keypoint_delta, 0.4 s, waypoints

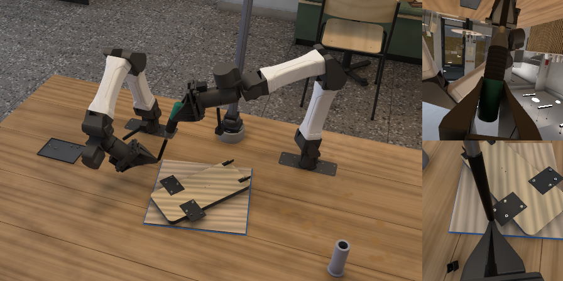R -167 1045 1145, 72 69 -2, 7 -11 -99, 0. L -94 880 1159, -97 24 2, -4 -9 -99, 30. Camera 1150, 1 64 77, 100 -1 0

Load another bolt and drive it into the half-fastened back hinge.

R500500500499502514501499488 L500500500501502511500500491
